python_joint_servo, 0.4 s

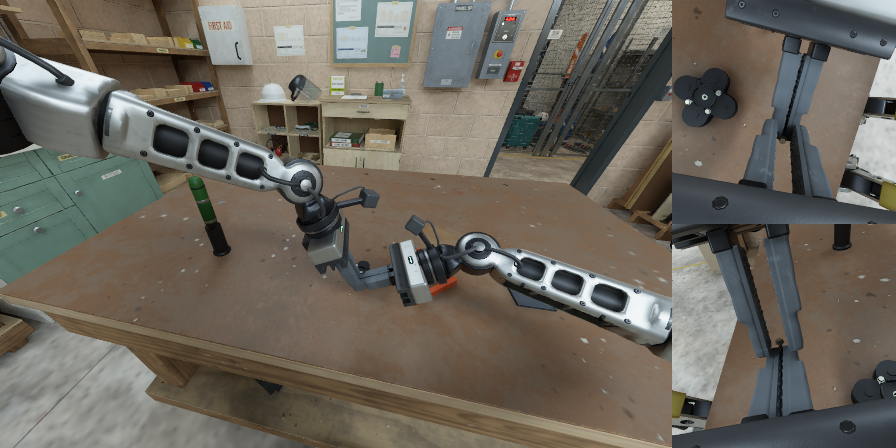R joints 60 47 -74 105 -59 41 -61, 421 -15 97, 0 91 -42, 100 0 0, 2. L joints 119 22 -125 103 -52 41 148, 421 -3 118, 0 -42 -91, -100 0 0, 14. Torso joints 308. Base. Camera 128 7 438, 82 6 -57, 8 -100 0
right.servo_j([1.046, 0.826, -1.287, 1.829, -1.025, 0.724, -1.063])
right.gripper.move(0.002)
left.servo_j([2.081, 0.381, -2.184, 1.800, -0.902, 0.717, 2.587])
left.gripper.move(0.014)
torso.move(0.308)
base.move(0.000, 0.000, 0.000)

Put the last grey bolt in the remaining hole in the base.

right.servo_j([1.047, 0.826, -1.287, 1.829, -1.026, 0.725, -1.062])
right.gripper.move(0.000)
left.servo_j([2.083, 0.384, -2.184, 1.802, -0.901, 0.719, 2.586])
left.gripper.move(0.000)
